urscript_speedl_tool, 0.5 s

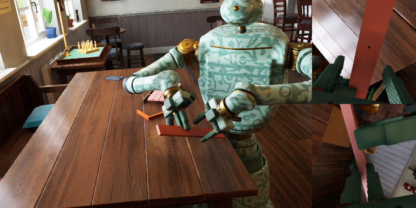R 71 460 854, 23 59 -78, 60 -72 -36, 10. L 126 477 864, -59 72 36, 23 58 -78, 62. Base. Camera 683, -2 39 92, 100 6 0

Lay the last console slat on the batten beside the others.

speedl(in_tool([0.000, 0.000, 0.000, 0.00, 0.00, 0.00]), a=5) # right
rq_move(255) # right
speedl(in_tool([0.000, 0.000, 0.004, 0.00, 0.00, 0.00]), a=5) # left
rq_move(204) # left
set_base([0.000, 0.000, 0.000])
